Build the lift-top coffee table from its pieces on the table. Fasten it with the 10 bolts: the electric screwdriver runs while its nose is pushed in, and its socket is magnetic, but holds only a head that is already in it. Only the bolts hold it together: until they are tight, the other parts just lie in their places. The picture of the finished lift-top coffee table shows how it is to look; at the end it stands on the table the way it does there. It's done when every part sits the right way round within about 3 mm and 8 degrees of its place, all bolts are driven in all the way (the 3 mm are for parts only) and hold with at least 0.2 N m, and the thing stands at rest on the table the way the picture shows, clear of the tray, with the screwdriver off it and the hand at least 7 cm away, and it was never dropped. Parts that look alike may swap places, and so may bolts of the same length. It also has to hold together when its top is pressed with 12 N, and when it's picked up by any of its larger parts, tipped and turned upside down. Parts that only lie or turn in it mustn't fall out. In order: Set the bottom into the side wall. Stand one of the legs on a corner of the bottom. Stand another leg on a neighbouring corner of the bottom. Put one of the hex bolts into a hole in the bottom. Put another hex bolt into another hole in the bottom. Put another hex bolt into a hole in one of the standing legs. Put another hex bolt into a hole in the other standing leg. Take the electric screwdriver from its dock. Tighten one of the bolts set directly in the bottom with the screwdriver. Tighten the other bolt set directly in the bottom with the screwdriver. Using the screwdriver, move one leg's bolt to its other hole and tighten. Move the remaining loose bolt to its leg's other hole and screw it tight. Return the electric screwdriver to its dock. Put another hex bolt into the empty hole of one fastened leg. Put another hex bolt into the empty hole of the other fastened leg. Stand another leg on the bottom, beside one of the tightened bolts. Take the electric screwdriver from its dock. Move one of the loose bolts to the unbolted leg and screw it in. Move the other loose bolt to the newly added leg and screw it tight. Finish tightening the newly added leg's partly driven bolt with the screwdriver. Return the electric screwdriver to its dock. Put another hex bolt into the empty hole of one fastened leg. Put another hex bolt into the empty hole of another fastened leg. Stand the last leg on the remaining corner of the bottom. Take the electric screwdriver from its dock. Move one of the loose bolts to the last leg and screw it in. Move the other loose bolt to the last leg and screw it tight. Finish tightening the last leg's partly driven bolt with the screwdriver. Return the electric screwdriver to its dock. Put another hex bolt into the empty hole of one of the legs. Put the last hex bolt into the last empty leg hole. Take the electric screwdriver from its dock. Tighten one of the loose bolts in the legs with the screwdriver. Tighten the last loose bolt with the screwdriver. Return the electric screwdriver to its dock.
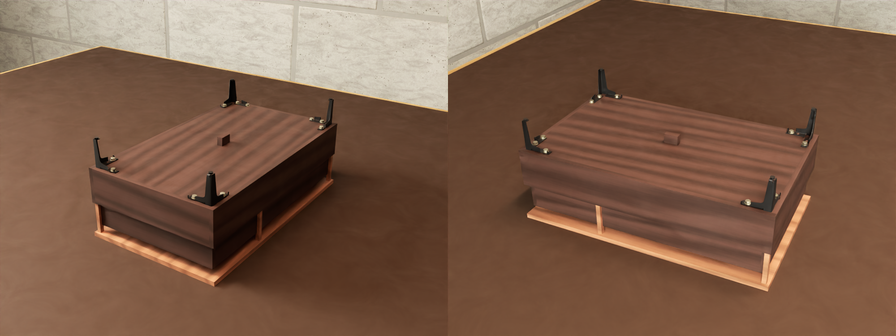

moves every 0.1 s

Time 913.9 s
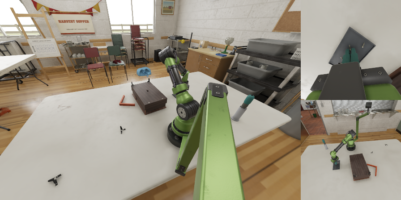C537 R577638442508600498461501408006e527536399

hold
hold
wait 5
R499503499
R499505499
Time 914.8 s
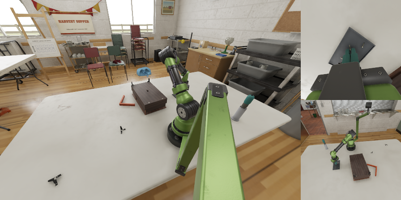C537 R577638441508600498461501408006e527536399

R500505500501500499500
R500504500
hold
R500501500500500500514
R500500500500500500504
